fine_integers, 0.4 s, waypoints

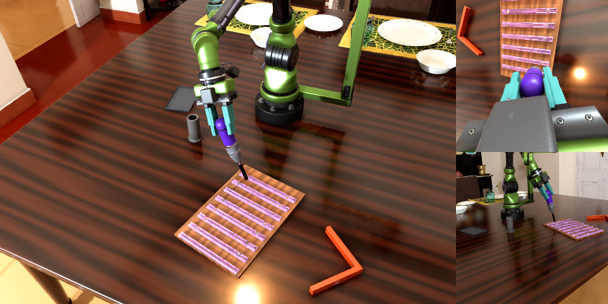R 385 -27 198, 33 32 -89, 5 -94 -33, 35. Camera 1064 321 819, -66 -33 -68, -41 91 -4
38466,-2738,19788,-27636,95,-4797,3519

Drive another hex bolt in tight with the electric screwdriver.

39511,-4841,19006,-27613,113,-4803,0
